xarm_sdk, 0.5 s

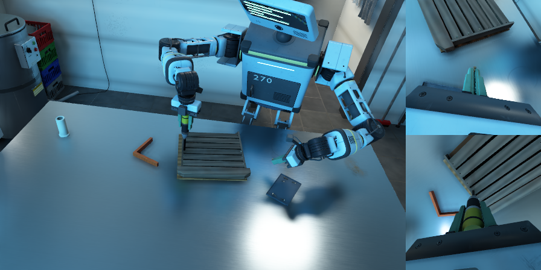R 565 -272 180, 0 0 -100, 0 100 0, 32. L 498 122 76, -14 -66 -74, -97 23 -1, 2. Base. Camera 1493 109 937, -74 -24 -63, -36 93 7
right.set_servo_cartesian([565.2, -271.7, 179.7, -179.9, -0.1, -179.9])
right.set_gripper_position(248)
left.set_servo_cartesian([498.1, 121.7, 75.9, -179.0, -42.1, -103.7])
left.set_gripper_position(13)
base.move(0.0, 0.0, 0.0)

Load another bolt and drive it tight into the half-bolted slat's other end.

right.set_servo_cartesian([565.3, -271.8, 175.6, -179.9, -0.3, -179.9])
right.set_gripper_position(113)
left.set_servo_cartesian([455.9, 42.4, 111.8, -178.9, -79.2, -102.8])
left.set_gripper_position(21)
base.move(0.1, -0.2, 0.0)
